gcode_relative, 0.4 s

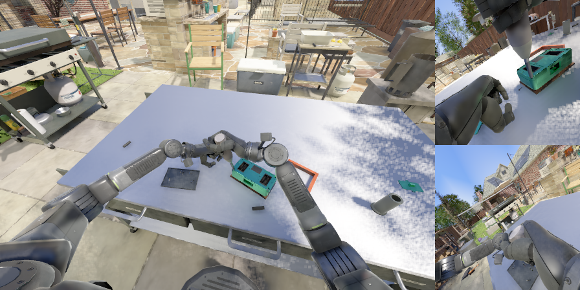R 440 153 215, -48 84 -25, 82 53 19, 0, tips 36 64 103, 20 35 72, 5 33 72, -9 28 69, -21 27 69. L 538 136 33, 7 -41 -91, -72 61 -33, 1, tips 18 -35 106, 19 -59 108, 6 -43 74, -10 -40 66, -22 -39 59. Base. Head 14 42. Camera 106 22 598, 68 17 -71, 23 -97 -1

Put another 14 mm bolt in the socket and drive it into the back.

G4 P0
